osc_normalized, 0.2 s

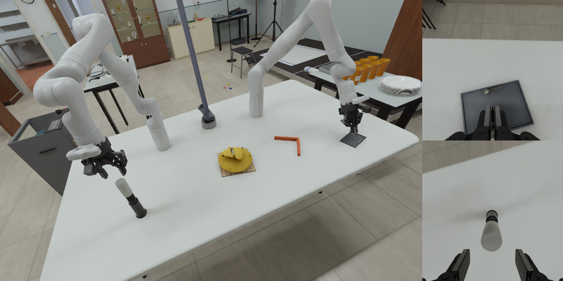R 473 -512 277, 0 0 -100, -26 -96 0, 60. L 536 620 60, 50 1 -87, 2 -100 0, 4. Camera 1062 -295 749, -75 20 -63, 36 92 -14

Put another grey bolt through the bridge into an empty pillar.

[0.000, 0.000, 0.000, 0.000, 0.000, 0.000, -0.41, 0.005, -0.008, 0.006, -0.004, -0.002, 0.183, 1.00]
